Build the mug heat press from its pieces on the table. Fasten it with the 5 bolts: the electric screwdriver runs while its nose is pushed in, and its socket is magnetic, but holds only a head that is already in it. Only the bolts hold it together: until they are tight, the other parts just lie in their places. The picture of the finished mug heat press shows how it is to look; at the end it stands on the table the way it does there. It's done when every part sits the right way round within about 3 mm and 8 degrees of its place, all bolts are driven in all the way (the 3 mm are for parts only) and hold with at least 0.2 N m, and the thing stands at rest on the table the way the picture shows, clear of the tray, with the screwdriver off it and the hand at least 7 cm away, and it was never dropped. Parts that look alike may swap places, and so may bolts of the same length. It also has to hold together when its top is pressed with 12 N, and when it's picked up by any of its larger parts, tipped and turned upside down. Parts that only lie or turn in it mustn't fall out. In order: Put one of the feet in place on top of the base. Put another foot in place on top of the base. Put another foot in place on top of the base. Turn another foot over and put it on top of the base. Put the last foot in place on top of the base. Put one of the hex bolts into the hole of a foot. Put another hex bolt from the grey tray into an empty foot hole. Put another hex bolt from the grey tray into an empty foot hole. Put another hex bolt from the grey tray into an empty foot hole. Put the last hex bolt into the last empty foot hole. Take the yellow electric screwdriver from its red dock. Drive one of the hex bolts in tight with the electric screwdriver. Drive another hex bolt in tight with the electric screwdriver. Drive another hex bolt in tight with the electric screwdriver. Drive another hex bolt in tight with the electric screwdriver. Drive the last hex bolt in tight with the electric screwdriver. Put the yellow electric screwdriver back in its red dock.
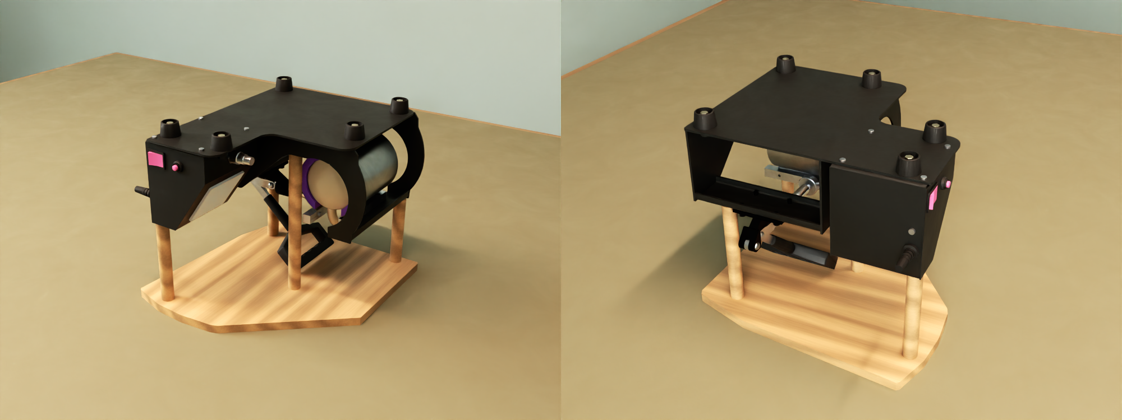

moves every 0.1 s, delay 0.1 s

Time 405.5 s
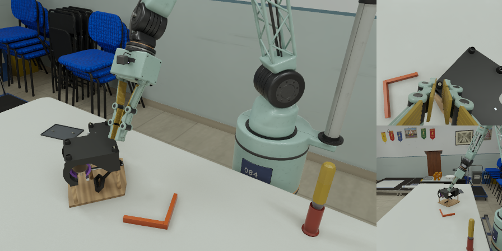C530 R447621450476585453417507556014e533451505

R490488509499503502500
R481484518497509501500
R472484527494516499500
R470487530491522497500
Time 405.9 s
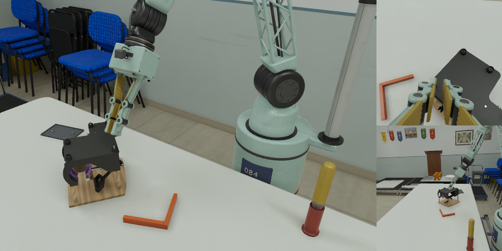C530 R441615455470583453423508563014e535450509

R472490528490525496500
R476492523489526495500
R478493521488526495500
R480495519487526495500
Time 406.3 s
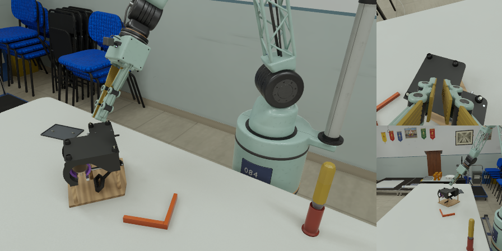C530 R429611466460578452450526583014e534451513

R481495518487525495500
R482495518487525495500
R482495518486525494500
R482495518486525495500
